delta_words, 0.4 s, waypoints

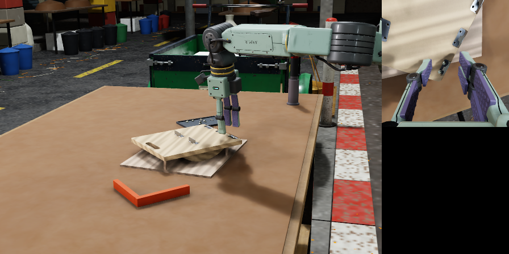R 92 403 1409, 8 99 13, 54 -15 83, 45. Base. Camera 483, -1 28 96, 100 2 0

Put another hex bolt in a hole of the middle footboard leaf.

R left 1 up 3 away 1 open 13 B500500500
